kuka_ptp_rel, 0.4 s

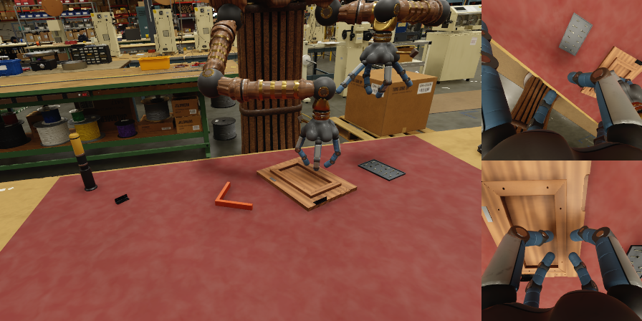R joints 27 61 -90 93 62 -92 2, 646 -19 64, -2 -1 -100, 43 90 -2, 52, tips 0 -36 179, 36 0 179, 0 36 179, -36 0 179. L joints 57 87 -87 124 88 -94 -113, 565 233 295, 0 0 -100, 100 0 0, 40, tips 0 30 179, 146 0 158, 0 -30 179, -146 0 157. Torso joints 360. Base. Camera 1594 -454 589, -89 13 -44, 17 98 -5

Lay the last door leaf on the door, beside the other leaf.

R: PTP_REL {A1 0.17, A2 1.41, A3 2.10, A4 2.29, A5 1.66, A6 -2.82, A7 0.99}
R: GRIP(52.4)
L: GRIP(40.3)
